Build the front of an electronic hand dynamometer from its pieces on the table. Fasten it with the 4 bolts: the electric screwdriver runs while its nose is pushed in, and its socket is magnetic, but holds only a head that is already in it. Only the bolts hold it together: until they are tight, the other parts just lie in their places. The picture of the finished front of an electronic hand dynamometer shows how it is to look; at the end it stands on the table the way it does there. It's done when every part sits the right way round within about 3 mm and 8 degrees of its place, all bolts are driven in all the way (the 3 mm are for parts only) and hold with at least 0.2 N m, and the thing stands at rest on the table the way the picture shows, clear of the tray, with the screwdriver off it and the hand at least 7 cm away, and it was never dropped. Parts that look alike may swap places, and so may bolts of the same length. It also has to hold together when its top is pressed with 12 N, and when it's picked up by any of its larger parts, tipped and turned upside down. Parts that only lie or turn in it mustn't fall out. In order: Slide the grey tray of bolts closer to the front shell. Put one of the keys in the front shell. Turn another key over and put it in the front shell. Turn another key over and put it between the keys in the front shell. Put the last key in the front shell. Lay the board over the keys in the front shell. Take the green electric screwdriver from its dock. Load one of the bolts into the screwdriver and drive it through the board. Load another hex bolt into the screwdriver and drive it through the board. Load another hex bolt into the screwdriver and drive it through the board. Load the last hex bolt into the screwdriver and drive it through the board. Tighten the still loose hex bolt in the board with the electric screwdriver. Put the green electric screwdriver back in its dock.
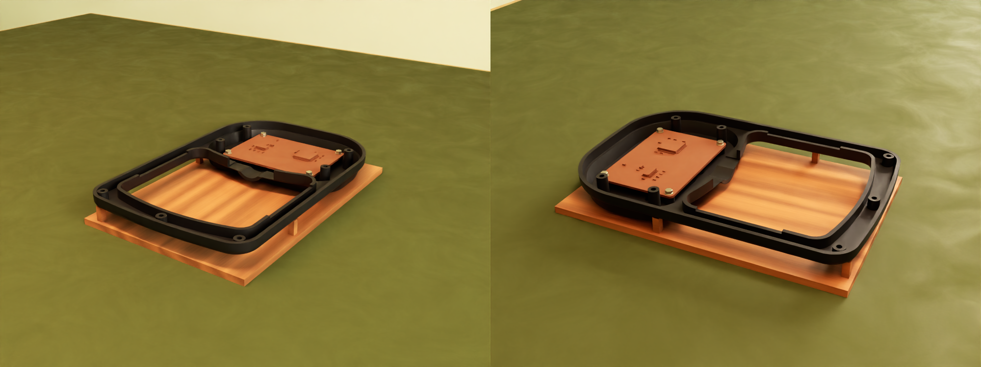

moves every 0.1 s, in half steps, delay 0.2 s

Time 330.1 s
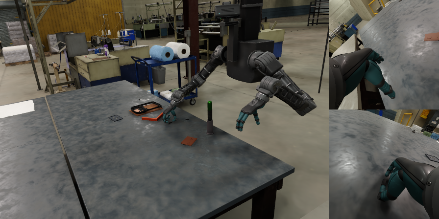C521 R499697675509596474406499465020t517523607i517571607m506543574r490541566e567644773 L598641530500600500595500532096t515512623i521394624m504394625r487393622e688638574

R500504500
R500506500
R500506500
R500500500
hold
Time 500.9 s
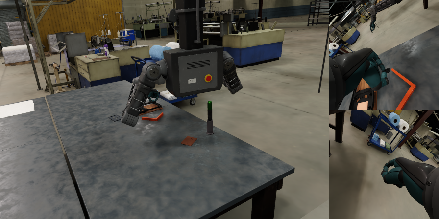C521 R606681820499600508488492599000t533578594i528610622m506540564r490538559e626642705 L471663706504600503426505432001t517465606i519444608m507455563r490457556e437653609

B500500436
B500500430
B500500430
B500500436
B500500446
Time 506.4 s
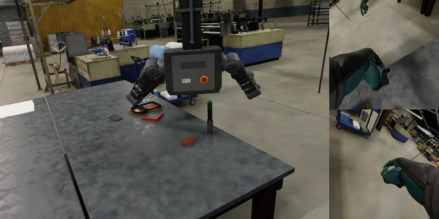C521 R670681784502600508524492597000t533578594i528610622m506540564r490538559e648643668 L520659719479595477417470453001t518465607i519444608m507455563r490457556e438643678

L507498488467462524500e507446562
L498500492463454522500e498442552
L488500497461450520500e486442537
L478502501463452514500e477446523
L474502507467456510500e469452513
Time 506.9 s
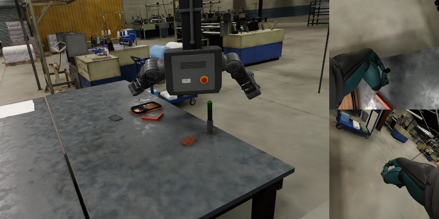C521 R670681784502600508524492597000t533578594i528610622m506540564r490538559e648643668 L522658714474578443445439443001t517465606i519444608m507455563r490457556e440630695

L476502509474464505500e470460505
L480500509480472503500e474468501
L484500507486480501500
L490500504492488500500e488488497
hold
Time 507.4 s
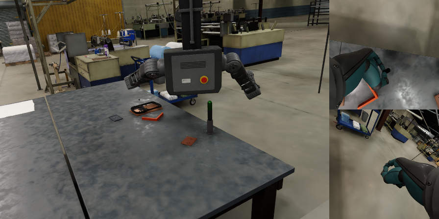C521 R670681784502600508524492597000t533578594i528610622m506540564r490538559e648642668 L517657715492559420469422446001t517465606i519444608m507455563r490457556e433618698

hold
L500500502500500500500
hold
hold
hold
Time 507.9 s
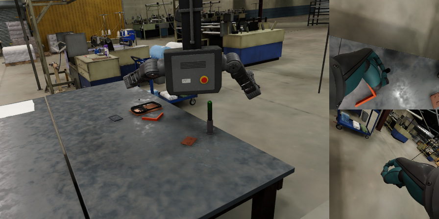C521 R670681784502600508524492597000t533578594i528610622m506540564r490538559e648643668 L516657715495557418471421447001t517465606i519444608m507455563r490457556e431617698

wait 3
L496502502502496502500
L490506504506490504500e486486495
L482512509510482506500e476476493
L471518515514472511500e467466488
L461522520515462515500e461458484
L453522526519454519500e459450482
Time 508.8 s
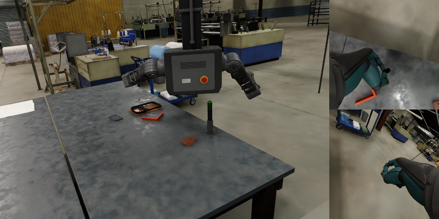C521 R670681784502600508524492597000t533578594i528610622m506540564r490538559e648642668 L514659717500561421479423440001t517465606i519444608m507455563r490457556e429614697

L447522530519448523500e463448482
L440520531517444527500e469448487
L434518533515440531500e476446491
L426516535512434533500e482448495
L416512536508428536500e488446499
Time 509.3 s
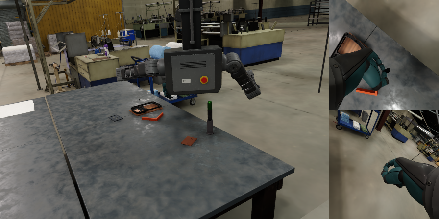C521 R670682784502600508524492597000t533578594i528610622m506540564r490538559e648642668 L501665725519574436524433429001t517465606i519444608m507455563r490457556e419602693

L404510540504422540500e496448506
Re500494500 L390504543498414544500e505444512
L378498542490410546500t501495498e511446515
Re498492500 L376490538484414543500e513450517
L385490529482426535500e513462515
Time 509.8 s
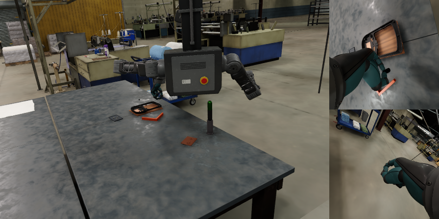C521 R670681784502600508524492597000t533578594i528610622m506540564r490538559e648643668 L477668735529585456583455467001t517465606i519444608m507455563r490457556e416588693

L399486519481440525500e510474508
L413482514483450519500e510476508
L427486513485460515500
L441484509488468509500e506488506
L456490504490476508500
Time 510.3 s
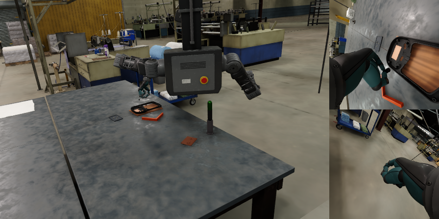C521 R670682784502600508524492597000t533578594i528610622m506540564r490538559e648643668 L449665742531586461594478527000t518465606i519444608m507455563r490457556e419578696

L470492503494484506500t500497498m500500501r500500501
L482498501496492504500
Lm500500502r500500502e504494502
hold
Lr500501501
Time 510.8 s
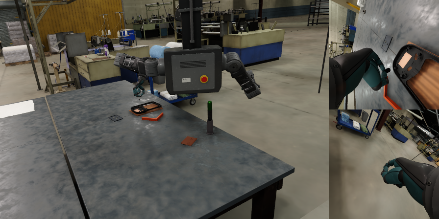C521 R670681784502600508524492597000t533578594i528610622m506540564r490538559e648642668 L441662743534585460589485543000t518465606i519445608m507455564r490457557e420577696

hold
hold
hold
hold
hold
hold
Lm500501501
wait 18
L500510498
L500528498
L502552498
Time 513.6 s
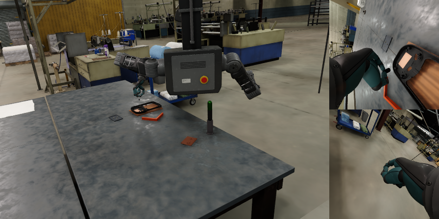C521 R670681784502600508524492597000t533578594i528610622m506540564r490538559e648643668 L441663743533585460589485543000t518465606i519445608m507456566r490458558e420576697

L502574498
L502584498500500498500
L500584498e513550513
Re500500500 L500572498
L500554498e512532507
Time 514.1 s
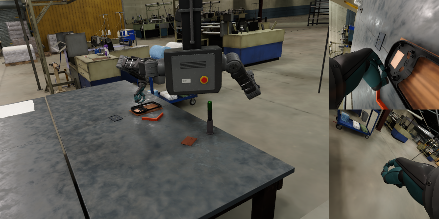C521 R670681784502600508524492597000t533578594i528610622m506540564r490538559e648643668 L441679743534585460589485543000t518465606i519445608m507456566r490458558e423583700

L502532500
hold
hold
hold
hold
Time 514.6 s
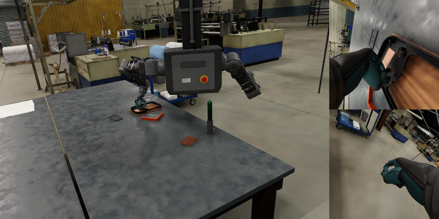C521 R670681784502600508524492597000t533578594i528610622m506540564r490538559e648642668 L441689742534585460589485543000t518465606i519445608m507456566r490458558e426591702

hold
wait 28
Lt501497499
hold
hold
hold
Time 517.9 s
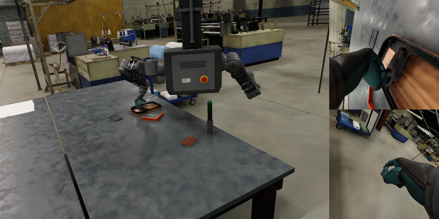C521 R670681784502600508524492597000t533578594i528610622m506540564r490538559e648642668 L441689742534585460589485543000t518465606i519445608m507456566r490458558e426591702

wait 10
L500502500
L500508500500498500500
L500512500500494502500
L498512502
L498510502502496500500
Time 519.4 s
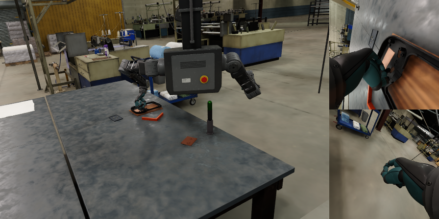C521 R670681784502600508524492597000t533578594i528610622m506540564r490538559e648642668 L441690742534585460588485544000t518465606i519445608m507456566r490458558e426591702

L498510502
L498508502
L500504504
L498502506
hold
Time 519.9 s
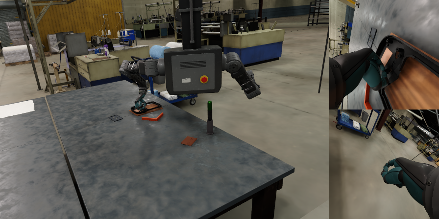C521 R670681784502600508524492597000t533578594i528610622m506540564r490538559e648642668 L441693743535586462587485546000t518465606i519445608m507456566r490458558e427593702

L496500504
hold
L498502504t501496498
hold
L498504502
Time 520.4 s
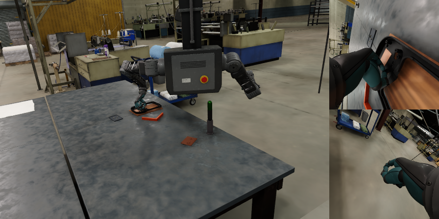C521 R670681784502600508524492597000t533578594i528610622m506540564r490538559e648642668 L440693744535586462587485546000t517465606i519445608m507456566r490458558e427593703

hold
hold
hold
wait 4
Li500503499
Lt501498499i500501499
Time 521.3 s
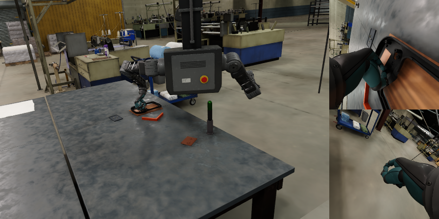C521 R670681784502600508524492597000t533578594i528610622m506540564r490538559e648642668 L440693744535586462587485546000t517465606i519445607m507456566r490458558e427594703

Lt500501500i500499500
Lt500503500i500497500
Li500497500
hold
Lt500499500
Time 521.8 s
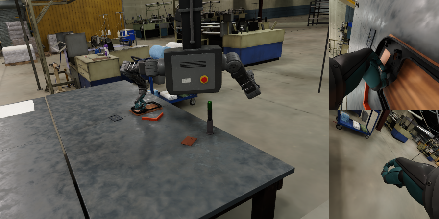C521 R670681784502600508524492597000t533578594i528610622m506540564r490538559e648642668 L440693744535586462587485546002t516467606i519443607m507456566r490458558e427594703

Lt500499500
hold
Li499499500
hold
Li500499500
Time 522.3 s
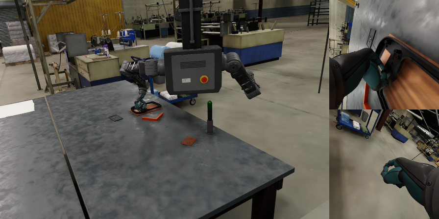C521 R670681784502600508524492597000t533578594i528610622m506540564r490538559e648642668 L440693744535586462587485546003t516467606i519442607m507456566r490458558e428594703

hold
hold
hold
hold
L500496500i500501500
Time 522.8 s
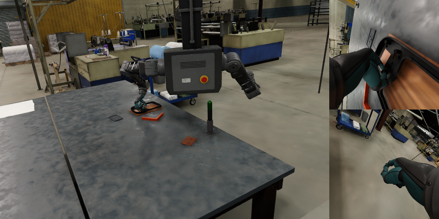C521 R670681784502600508524492597000t533578594i528610622m506540564r490538559e648642668 L440693744535586462587485546004t516467606i519441607m507456566r490458558e428594703

L500490500
L500484502
L502480502
L502478500
L500478498
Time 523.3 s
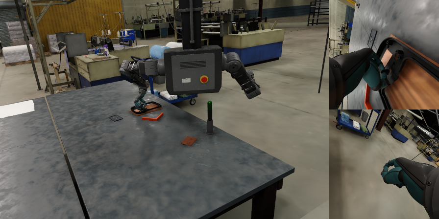C521 R670681784502600508524492597000t533578594i528610622m506540564r490538559e648642668 L440691744535586462587485546003t516467606i519442607m507456566r490458558e427593703

L500484498
hold
hold
hold
hold
hold
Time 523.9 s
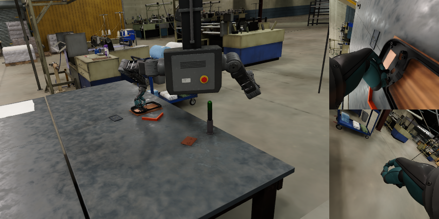C521 R670681784502600508524492597000t533578594i528610622m506540564r490538559e648642668 L440687744535586462587485546003t516467606i519442607m507456566r490458558e425591702

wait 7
L500498500
L500486500
L500468502
L506462504
L518466511i500499500
L533478516506506504500e511482513
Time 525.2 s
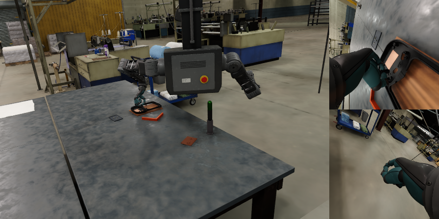C521 R670681784502600508524492597000t533578594i528610622m506540564r490538559e648642668 L440683744535586462587485546003t516467606i519442607m507456566r490458558e424589701

L547488522514514509500t500501500
L565498533520520511500i499499500
L580504546523524513500t500502500i499498500
L590508554525524513500t500501500
L590508554525524513500t500501500i500499500e564494543
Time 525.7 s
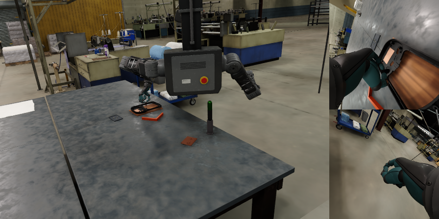C521 R670681784502600508524492597000t533578594i528610622m506540564r490538559e648643668 L452680750526591468593486535005t516468606i518440608m507456566r490458558e427585704

L588508552525524513500
L590506550525524515500i500497500m500500501r500500501
L590508548525524513500t501501500m500500505r500501504
L588512546525524513500i500497500m500500506r500501505e567520525
L568516537522520511500m500500506r500501505
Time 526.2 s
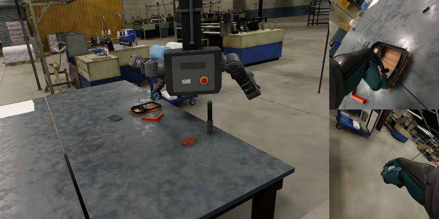C521 R670681784502600508524492597000t533578594i528610622m506540564r490538559e648643668 L475682765508599486599493511007t516469606i518437608m507456566r490458559e444585714

L547518524516514509500i499499500r500501504
L525524517510508504500
L515530513m500500501
L508538506r500500501
L506540502i500501500
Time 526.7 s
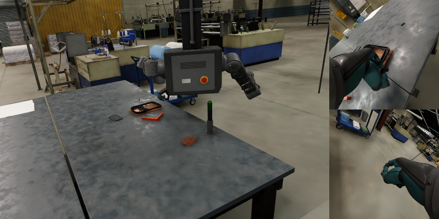C521 R670681784502600508524492597000t533578594i528610622m506540564r490538559e648643668 L488687773500600500600500497009t517470606i517435608m507456573r490460565e458590719

L502540498
L500534500i500502500
L498522500
hold
hold
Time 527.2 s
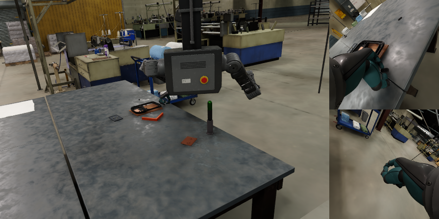C521 R670681784502600508524492597000t533578594i528610622m506540564r490538559e648643668 L489696774500600500600500497009t517470606i518436608m507456574r490460566e463597719

hold
L500500500
hold
hold
hold
hold
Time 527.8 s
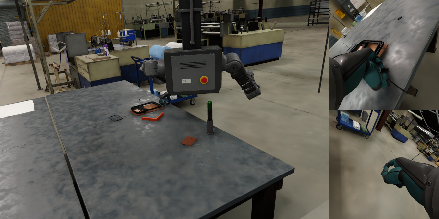C521 R670681784502600508524492597000t533578594i528610622m506540564r490538559e648643668 L489697774500600500600500497009t517470606i518437608m507456574r490460566e463598719

L500502498
L500504498
L500506500
L500506500
L500506500
L500506500
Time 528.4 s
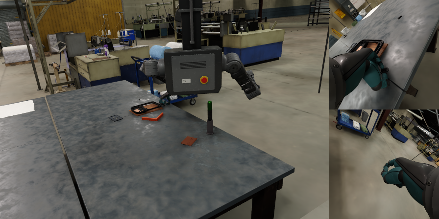C521 R670681784502600508524492597000t533578594i528610622m506540564r490538559e648643668 L489698773500600500600500497009t517470606i518437608m507456574r490460566e463598719

L500500500
L502498500
Li500499501
hold
hold
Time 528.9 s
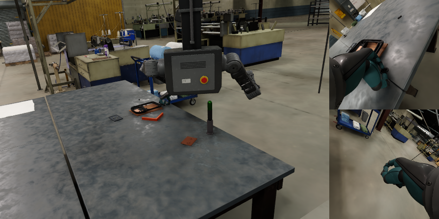C521 R670681784502600508524492597000t533578594i528610622m506540564r490538559e648643668 L489698773500600500600500497008t517470606i518437608m507456574r490460566e463598719

hold
hold
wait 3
L502500500
L504502500
L506502500i499500500
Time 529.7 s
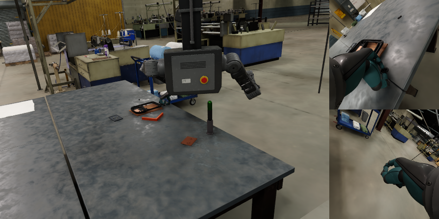C521 R670681784502600508524492597000t533578594i528610622m506540564r490538559e648643668 L489698773500600500600500497009t517470606i518436608m507456574r490460566e463598719

L508502498
L508502498
L508502498i500501500
L508502498i500502500
L508502498
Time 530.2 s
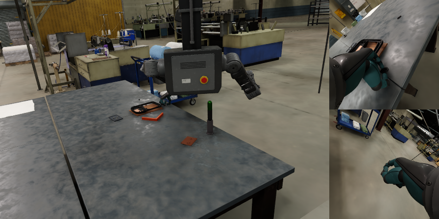C521 R670681784502600508524492597000t533578594i528610622m506540564r490538559e648643668 L490698773500600500600500497009t517470606i517435608m507456574r490460566e464599719

L506502498
hold
hold
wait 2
L502502500e475552483
hold
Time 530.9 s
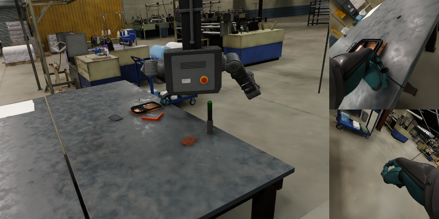C521 R670681784502600508524492597000t533578594i528610622m506540564r490538559e648643668 L491698773500600500600500497009t517470606i518436608m507456574r490460566e465599719

hold
hold
L500492502i500499500
L500484498
L496480494500502500500
